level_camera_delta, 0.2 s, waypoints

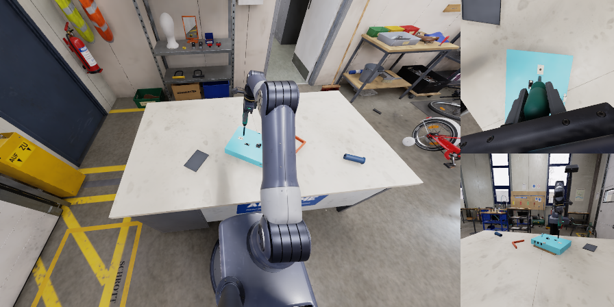R 81 588 683, -15 99 1, 6 0 100, 31. Base. Head -6 54. Camera 842, 0 81 59, 100 0 0

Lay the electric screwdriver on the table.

R502507500500500500469
